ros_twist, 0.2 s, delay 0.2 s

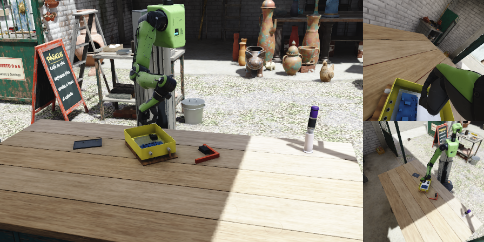R 419 -527 922, 0 1 -100, -64 -77 -1, 0, tips 18 41 106, 19 53 107, 6 45 66, -10 42 58. Base. Camera 1696 -1603 1590, -65 67 -37, 72 69 -3

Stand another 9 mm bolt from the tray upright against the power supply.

twist: {linear: {x: 0.011, y: 0.011, z: 0.001}, angular: {x: 0.03, y: -0.05, z: 0.02}}
gripper: {position: 0.000}
thumb: {thumb_x: 0.000, thumb_y: 0.000, thumb_z: 0.000}
index: {index_x: 0.000, index_y: 0.000, index_z: 0.000}
middle: {middle_x: 0.000, middle_y: 0.000, middle_z: 0.000}
ring: {ring_x: 0.000, ring_y: 0.000, ring_z: 0.000}
cmd_vel: {linear: {x: 0.000, y: 0.000}, angular: {z: 0.58}}
